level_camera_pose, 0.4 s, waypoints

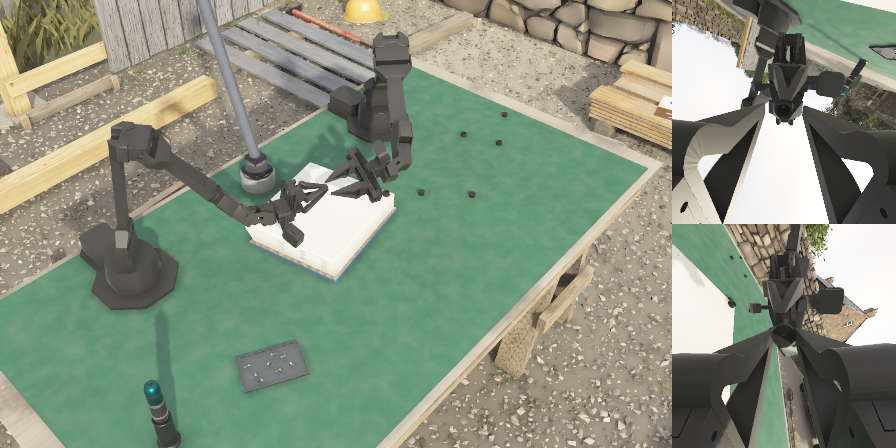R -44 1081 1306, 89 0 45, 16 -94 -31, 19. L -22 1078 1321, -89 1 -45, 42 34 -84, 34. Camera 1271, -1 67 74, 100 1 0
R489770576589500545516406469019 L495770580411501455542534416034

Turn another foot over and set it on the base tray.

R489770576589500546516406469014 L492769579411500455542536417034
